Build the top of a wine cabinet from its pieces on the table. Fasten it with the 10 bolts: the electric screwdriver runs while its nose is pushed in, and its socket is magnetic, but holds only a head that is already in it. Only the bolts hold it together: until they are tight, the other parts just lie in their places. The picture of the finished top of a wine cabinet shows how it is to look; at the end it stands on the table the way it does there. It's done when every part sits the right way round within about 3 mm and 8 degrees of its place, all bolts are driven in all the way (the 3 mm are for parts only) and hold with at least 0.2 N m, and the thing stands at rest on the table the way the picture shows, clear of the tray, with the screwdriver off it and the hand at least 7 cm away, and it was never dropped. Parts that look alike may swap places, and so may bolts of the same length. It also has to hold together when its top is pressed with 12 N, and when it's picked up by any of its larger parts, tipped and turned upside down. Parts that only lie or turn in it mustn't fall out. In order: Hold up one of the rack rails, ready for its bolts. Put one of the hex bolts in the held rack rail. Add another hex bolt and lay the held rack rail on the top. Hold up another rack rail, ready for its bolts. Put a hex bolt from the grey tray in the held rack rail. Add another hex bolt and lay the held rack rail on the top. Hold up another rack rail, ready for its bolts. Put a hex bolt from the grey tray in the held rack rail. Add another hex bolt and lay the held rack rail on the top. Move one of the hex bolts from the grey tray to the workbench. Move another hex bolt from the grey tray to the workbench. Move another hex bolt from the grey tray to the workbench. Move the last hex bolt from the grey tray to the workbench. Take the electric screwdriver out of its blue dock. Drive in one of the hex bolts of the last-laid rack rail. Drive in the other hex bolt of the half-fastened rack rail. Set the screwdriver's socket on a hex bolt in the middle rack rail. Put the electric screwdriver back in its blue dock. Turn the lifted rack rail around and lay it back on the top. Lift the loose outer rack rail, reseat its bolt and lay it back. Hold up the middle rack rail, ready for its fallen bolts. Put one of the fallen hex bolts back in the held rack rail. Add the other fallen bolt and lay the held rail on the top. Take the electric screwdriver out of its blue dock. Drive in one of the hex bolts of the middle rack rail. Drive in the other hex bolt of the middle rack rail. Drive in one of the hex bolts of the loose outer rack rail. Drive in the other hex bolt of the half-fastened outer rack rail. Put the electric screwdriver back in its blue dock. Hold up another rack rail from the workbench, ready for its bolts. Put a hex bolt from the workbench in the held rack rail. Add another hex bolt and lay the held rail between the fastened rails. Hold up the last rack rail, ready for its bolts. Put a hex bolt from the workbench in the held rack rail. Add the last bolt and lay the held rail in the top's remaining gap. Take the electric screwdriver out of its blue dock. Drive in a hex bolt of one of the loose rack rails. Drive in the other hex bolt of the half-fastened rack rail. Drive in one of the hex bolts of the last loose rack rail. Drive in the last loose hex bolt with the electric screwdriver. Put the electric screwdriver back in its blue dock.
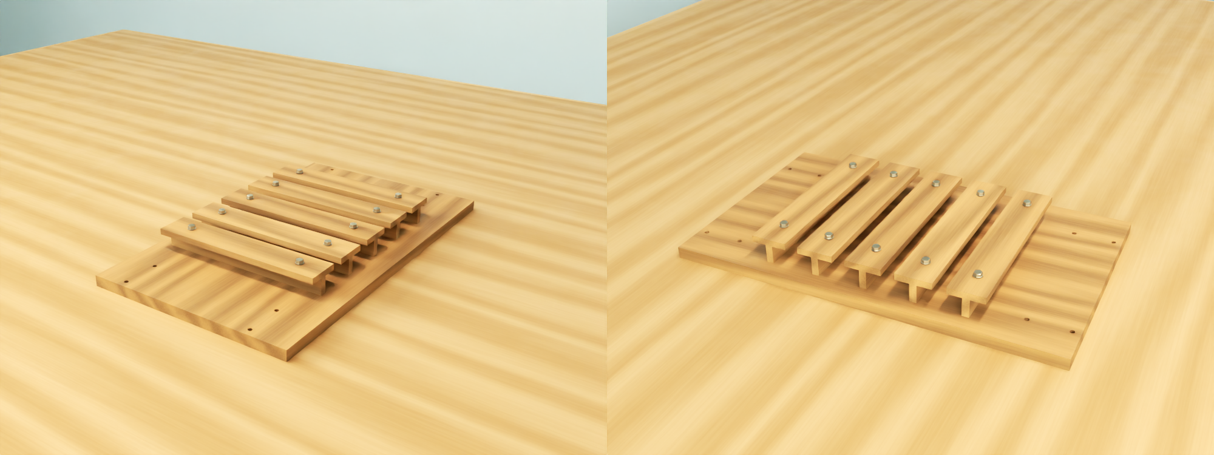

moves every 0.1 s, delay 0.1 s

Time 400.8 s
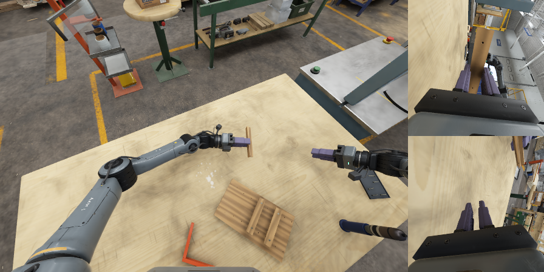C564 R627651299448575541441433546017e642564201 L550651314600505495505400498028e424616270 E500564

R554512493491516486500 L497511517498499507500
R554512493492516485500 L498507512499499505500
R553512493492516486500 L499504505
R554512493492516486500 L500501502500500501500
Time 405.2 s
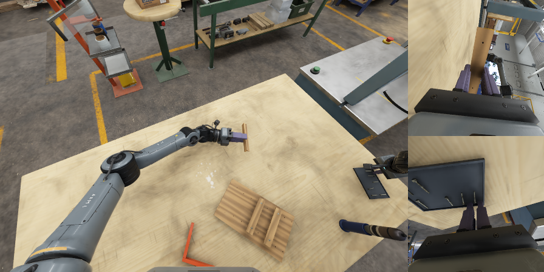C564 R714674283541591503487503599011e635581232 L549655319599513496513401500028e427613273 E500564

R500503500
R499502500
hold
hold
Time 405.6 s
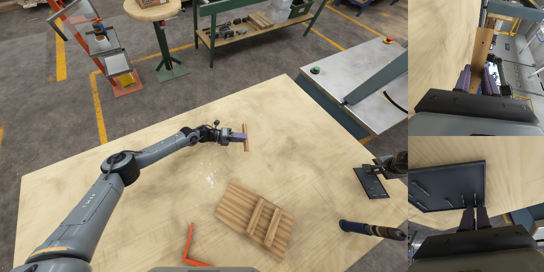C564 R714675283541591503487503599011e635582232 L549655319599513496513401500028e427613273 E500564

R500501500
hold
hold
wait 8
R500501500500500499489
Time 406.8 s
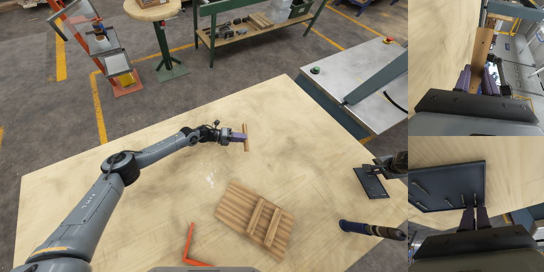C564 R714675283541591503487503599010e635582232 L549655319599513496513401500028e427613273 E500564

hold
R500501500500500500500
hold
hold
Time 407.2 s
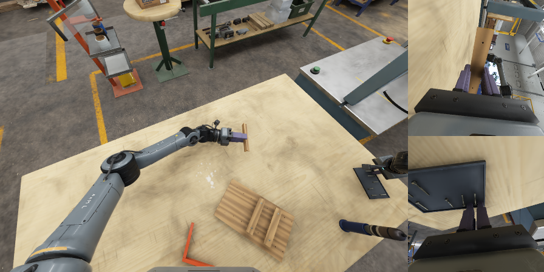C564 R714675283541591503487503599007e635582232 L549655319599513496513401500028e427613273 E500564

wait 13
R500500500
R500498500
R498493500500499500500
R495485501500498500500
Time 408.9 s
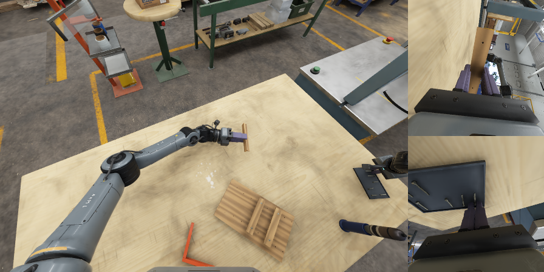C564 R714674283541591503487503599006e636581231 L549655319599513496513401500028e427613273 E500564

R488481502500494500500
R477481504500488500500
R466484506501482500500
R456489508501478501500
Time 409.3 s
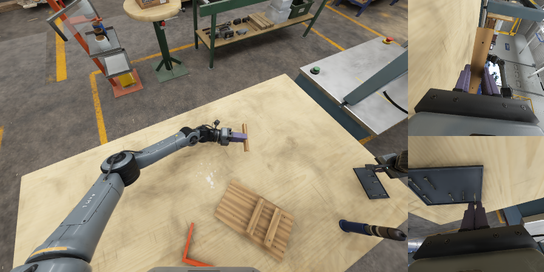C564 R706666285541591509473503596006e641573217 L549655319599513496513401500028e427613273 E500564

R449493510500475501500
R447494511500474500500 L500500500
R448494511501474501500
R448493510501474501500
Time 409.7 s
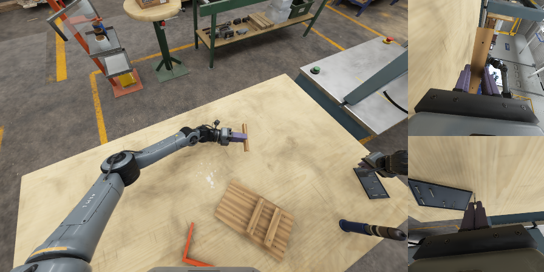C564 R684662289535591524440502580006e642566205 L549655319599513496513401500028e427613273 E500564

R448493510501473501500
R447494510501473500500
R447494510501474500500e500498491
R447494509500474501500 Le499499501
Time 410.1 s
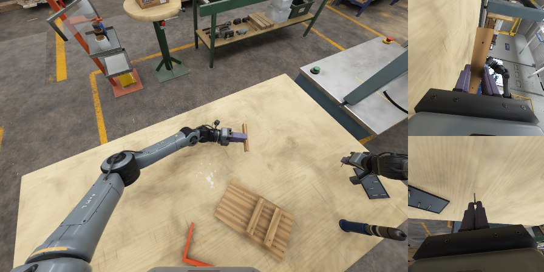C564 R661659294522590537413501550006e642563199 L549655319599513496513401500028e427613273 E500564

R447494509500474501500
R448493510501474500500
R448494509501474500500
R448493507500475500500
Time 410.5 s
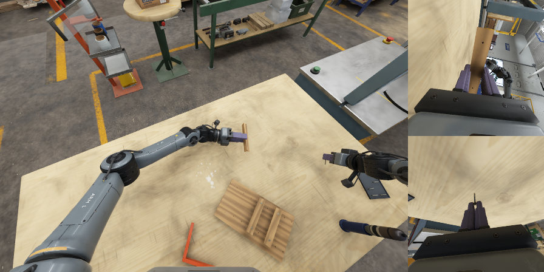C564 R637656299506590543401501512006e642562200 L549655319599513496513401500028e427613273 E500564

R448494506500474500500
R448494507501474501500
R448494507501474501500
R447494507500474500500
